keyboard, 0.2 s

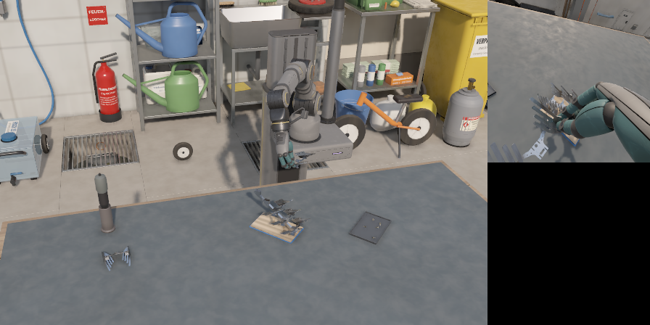R 171 873 1440, 41 90 13, -34 28 -90, 0, tips 13 35 105, 18 44 105, 3 45 106. Base. Camera 1843, 1 52 86, 100 -1 0

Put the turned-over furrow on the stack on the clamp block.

> a1 B 13 -30 0.0
